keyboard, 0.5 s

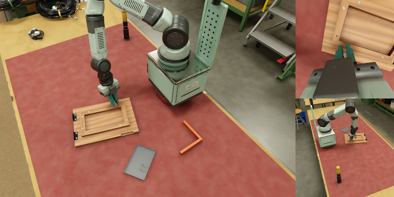R -183 876 734, 19 96 -21, -73 0 -68, 14. Camera 1690, -1 76 65, 100 1 0

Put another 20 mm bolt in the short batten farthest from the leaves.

> d35 r1 s54 i9 q4 j9
